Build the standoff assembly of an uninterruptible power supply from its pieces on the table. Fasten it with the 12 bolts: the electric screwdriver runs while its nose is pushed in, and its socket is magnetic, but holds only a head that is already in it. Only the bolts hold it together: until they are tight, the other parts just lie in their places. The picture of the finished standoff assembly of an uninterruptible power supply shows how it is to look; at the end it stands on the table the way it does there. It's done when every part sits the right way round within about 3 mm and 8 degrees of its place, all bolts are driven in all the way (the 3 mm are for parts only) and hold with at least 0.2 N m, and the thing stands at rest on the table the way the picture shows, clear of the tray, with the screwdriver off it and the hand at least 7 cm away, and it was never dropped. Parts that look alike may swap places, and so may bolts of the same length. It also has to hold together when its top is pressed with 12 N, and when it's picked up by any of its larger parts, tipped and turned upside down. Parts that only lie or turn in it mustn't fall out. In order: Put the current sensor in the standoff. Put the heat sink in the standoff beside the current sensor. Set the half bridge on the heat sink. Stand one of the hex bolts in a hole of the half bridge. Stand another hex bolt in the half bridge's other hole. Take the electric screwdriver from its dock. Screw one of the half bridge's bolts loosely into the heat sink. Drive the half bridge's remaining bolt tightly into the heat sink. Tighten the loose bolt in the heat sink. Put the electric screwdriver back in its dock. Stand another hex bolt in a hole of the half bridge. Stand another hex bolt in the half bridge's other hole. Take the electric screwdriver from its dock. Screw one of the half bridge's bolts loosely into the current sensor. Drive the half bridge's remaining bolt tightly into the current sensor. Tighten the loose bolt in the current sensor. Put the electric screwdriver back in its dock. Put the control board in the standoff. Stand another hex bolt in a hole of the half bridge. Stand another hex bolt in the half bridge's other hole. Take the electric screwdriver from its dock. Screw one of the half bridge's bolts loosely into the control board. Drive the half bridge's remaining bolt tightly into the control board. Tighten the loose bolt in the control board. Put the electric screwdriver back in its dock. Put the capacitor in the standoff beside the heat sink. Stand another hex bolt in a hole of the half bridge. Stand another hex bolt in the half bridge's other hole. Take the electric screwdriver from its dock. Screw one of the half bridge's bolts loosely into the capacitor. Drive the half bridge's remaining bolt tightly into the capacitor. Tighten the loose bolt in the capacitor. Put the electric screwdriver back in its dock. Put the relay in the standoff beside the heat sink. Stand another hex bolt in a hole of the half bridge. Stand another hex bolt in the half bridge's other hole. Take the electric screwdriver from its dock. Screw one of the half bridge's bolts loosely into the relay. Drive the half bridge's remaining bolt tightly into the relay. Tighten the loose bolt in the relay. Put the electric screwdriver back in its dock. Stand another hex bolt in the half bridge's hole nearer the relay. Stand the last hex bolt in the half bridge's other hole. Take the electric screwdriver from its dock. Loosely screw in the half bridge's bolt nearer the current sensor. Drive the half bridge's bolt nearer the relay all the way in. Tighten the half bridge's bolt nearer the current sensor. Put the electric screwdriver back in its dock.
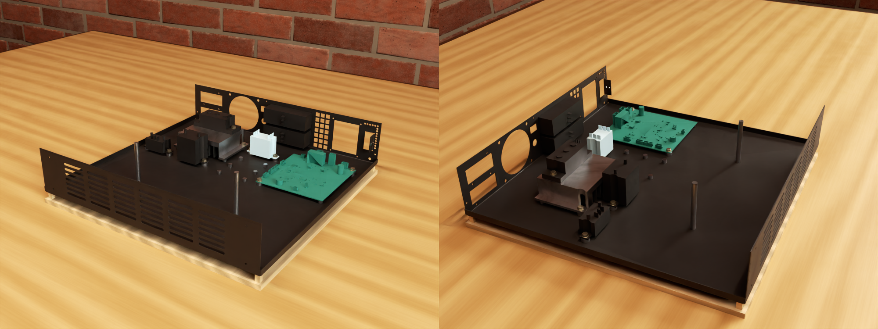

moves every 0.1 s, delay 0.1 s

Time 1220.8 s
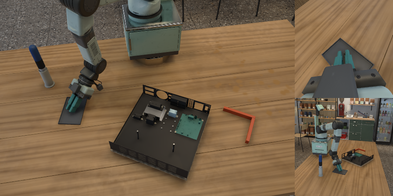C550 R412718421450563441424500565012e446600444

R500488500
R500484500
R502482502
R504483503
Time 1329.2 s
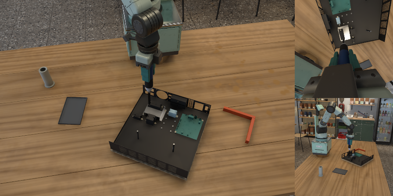C550 R499668421500600500463500407032e462555470

R501501500500481500500
hold
hold
R501501500500500500500
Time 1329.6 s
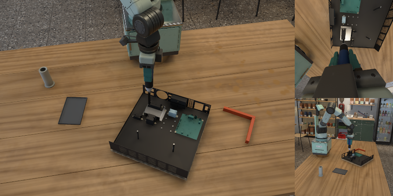C550 R499668421499600500485500401032e459557469

hold
hold
R500501501500499499500
R499501501500493499500
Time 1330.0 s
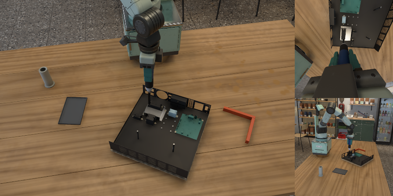C550 R499668421499600500486500401032e459557469

R498501501500487500500
R499501502501484500500
R501501503501482500500
R503501501500482500500
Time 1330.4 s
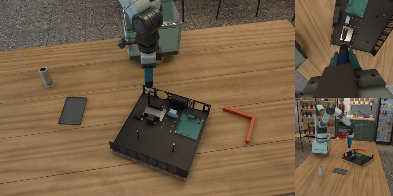C550 R499668422500600500506500400032e456558469

R503501500500483500500
R503501498500483500500
R501501497500483500500
R500501496500482499500
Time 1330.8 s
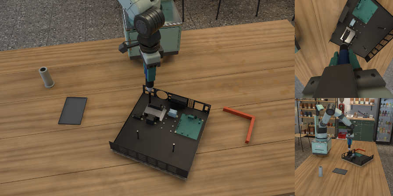C550 R500668422499600500532501405032e454560468

R498501496499482499500
R497501497499483499500e489508499
R497501499499483500500
R498501502499483500500
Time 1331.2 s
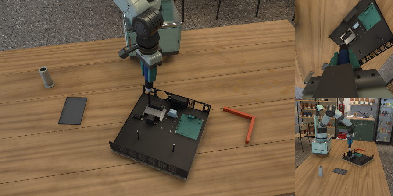C550 R499668421500600501557501418032e450563467

R499501503499483500500
R500501502500482500500
R502501500501483501500
R502501500501490501500
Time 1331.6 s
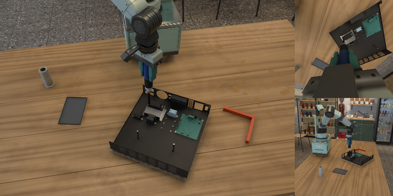C550 R499668421500600499577500436032e447565468

hold
hold
hold
hold
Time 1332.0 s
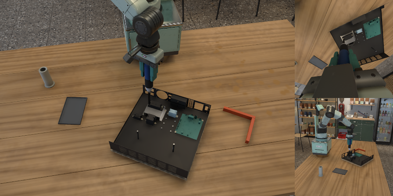C550 R499668421499600500580501441032e447566467

hold
R500498500
R501495501
R501494500e497500503
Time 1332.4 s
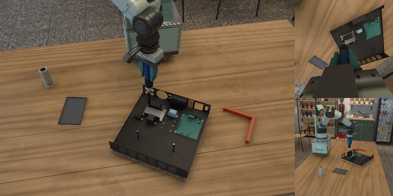C550 R499668421499600500580501441032e447566467

R500493500
R498493501
R497493501500503500500
R497496500500516500500
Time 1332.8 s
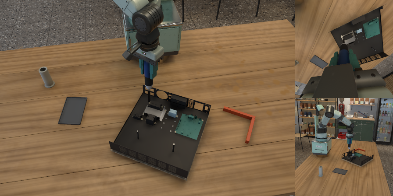C550 R499665422499600500580501440032e446565468

R499498500499529500500
R500499500500534500500
R500499500500535500500
R500498500500534500500e512490503
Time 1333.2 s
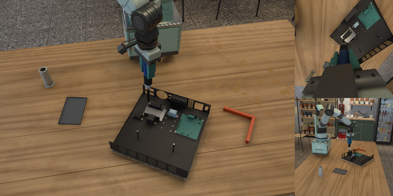C550 R498664422499600500548500412032e450561470

R499498500500534500500
R499499500500534500500
R499499500500534500500
R499498500500534500500
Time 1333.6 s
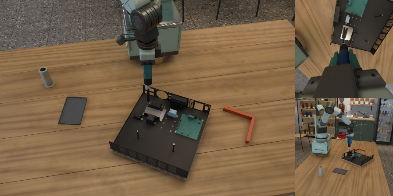C550 R498664422499600500497500400032e456556472

R500498499500534500500
R499499499500534501500e513493502
R499499500500534500500
R499499500500535500500
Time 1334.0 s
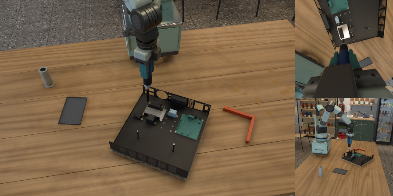C550 R498664422499600500447500415032e463552473

R500499500500534500500
R500498500500533500500
R499498500500534500500
R499499500500534500500e509496501
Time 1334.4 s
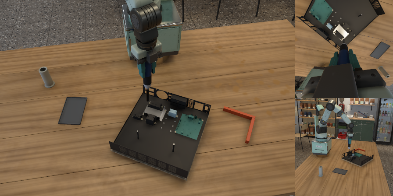C550 R497664422499600501411500454032e469550474

R499499500500534500500
R499499500500534500500
R500498500500534500500
R500498500500534500500
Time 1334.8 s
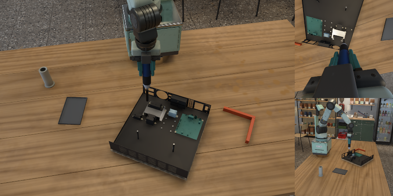C550 R497664422500600501400500505032e473548475

R500499500500531500500
R500499500500518500500
hold
hold
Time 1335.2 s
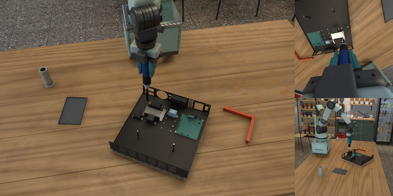C550 R497664422500600501408500540032e478547475

hold
R500499500500500500500
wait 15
R500500500
R501501500
R502502500
R503503500
